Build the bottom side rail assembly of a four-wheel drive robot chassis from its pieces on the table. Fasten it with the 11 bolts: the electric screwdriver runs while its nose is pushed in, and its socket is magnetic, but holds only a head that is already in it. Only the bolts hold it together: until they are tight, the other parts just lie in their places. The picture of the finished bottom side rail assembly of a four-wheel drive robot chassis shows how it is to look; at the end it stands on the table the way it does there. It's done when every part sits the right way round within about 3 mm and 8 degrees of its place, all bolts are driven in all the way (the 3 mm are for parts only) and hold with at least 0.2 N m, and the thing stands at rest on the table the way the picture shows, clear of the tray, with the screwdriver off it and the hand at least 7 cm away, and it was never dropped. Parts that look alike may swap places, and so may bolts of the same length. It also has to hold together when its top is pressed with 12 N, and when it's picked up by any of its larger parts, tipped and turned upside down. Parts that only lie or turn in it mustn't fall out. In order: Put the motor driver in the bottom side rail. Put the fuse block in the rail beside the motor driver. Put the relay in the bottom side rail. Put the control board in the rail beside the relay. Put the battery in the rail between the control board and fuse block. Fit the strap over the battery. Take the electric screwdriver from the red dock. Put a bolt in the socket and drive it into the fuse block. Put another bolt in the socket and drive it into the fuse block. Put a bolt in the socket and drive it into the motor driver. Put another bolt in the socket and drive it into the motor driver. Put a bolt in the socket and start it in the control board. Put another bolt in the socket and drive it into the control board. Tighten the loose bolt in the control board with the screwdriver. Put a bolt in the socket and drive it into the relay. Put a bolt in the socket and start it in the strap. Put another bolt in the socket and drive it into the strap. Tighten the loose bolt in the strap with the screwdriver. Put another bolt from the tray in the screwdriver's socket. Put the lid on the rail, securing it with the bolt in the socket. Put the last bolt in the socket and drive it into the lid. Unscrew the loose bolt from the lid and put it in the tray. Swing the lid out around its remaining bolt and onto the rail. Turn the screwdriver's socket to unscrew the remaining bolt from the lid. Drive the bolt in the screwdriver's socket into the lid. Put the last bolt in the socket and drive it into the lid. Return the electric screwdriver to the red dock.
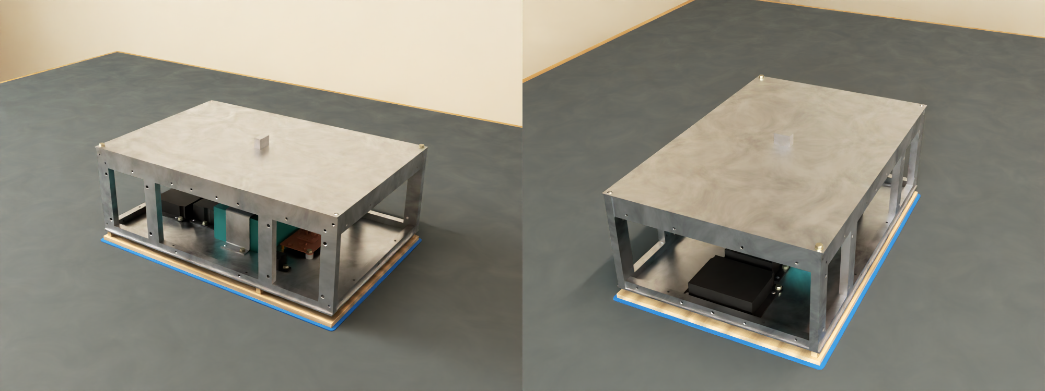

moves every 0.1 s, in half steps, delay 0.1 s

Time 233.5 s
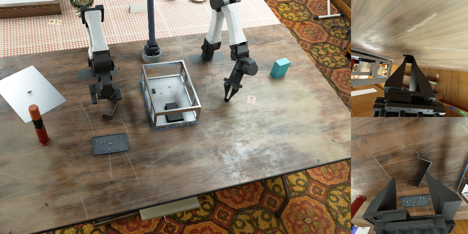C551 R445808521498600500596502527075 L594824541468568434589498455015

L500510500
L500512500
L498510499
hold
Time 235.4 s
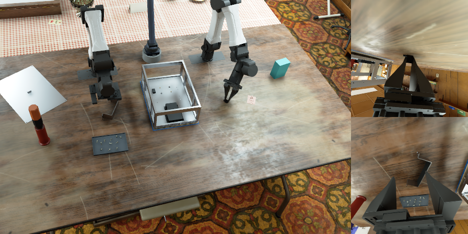C551 R445808521498600500596502527075 L594825541468567433590499456015

hold
hold
L498500499500500500500
hold
L501500498
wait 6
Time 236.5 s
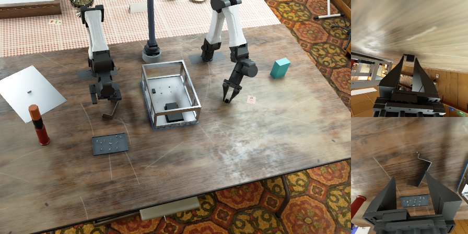C551 R445808521498600500596502527075 L594826541467567434590499456028

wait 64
L503494499
L503488499
L500480500
L500476500501498503500
L503470499503498504500
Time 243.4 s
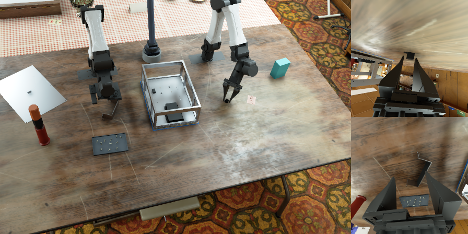C551 R445808521498600500596502527075 L594824541467567434590500456028

L502466496507498504500
L502462496513498505500
L504460497520498501500
L500466500527500496500
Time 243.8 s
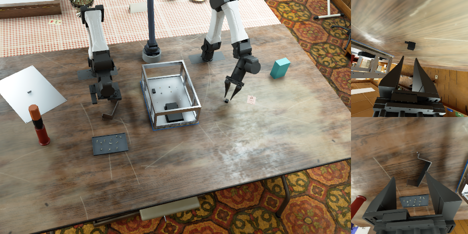C551 R445808521498600500596502527075 L595818541467569436590503457028

L497474505534500490500
L495484511535502484500
L494492513536504482500
L494500513535506480500
